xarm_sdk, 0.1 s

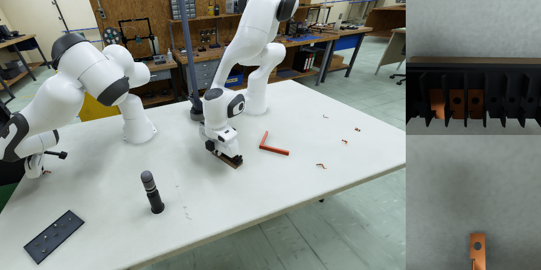R 189 -803 790, 4 -28 -96, 99 15 0, 14. L 404 -31 807, -1 4 -100, 91 40 0, 0. Camera 993 -254 1360, -78 21 -59, 31 95 -7
right.set_servo_cartesian([189.3, -802.8, 790.1, -179.8, 16.3, 98.5])
right.set_gripper_position(146)
left.set_servo_cartesian([403.8, -31.3, 807.2, 179.8, -2.1, 113.9])
left.set_gripper_position(0)

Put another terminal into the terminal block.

right.set_servo_cartesian([189.2, -804.2, 786.1, -179.8, 16.4, 98.5])
